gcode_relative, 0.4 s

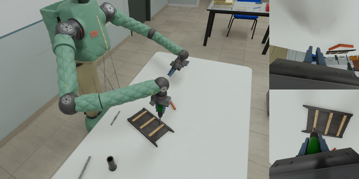R 812 -322 191, 0 -1 -100, -100 -1 0, 31. L 693 209 80, -36 -62 -70, 75 -64 19, 14. Camera 1070 -1028 1011, -40 65 -65, 88 46 -8

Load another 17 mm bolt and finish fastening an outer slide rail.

T1 G91 G1 X-0.3 Y0.8 Z-1.6 A0.0 B0.0 C0.0 S0.0
T2 G91 G1 X-6.7 Y89.7 Z-3.3 A8.8 B-8.2 C-4.3 S13.8
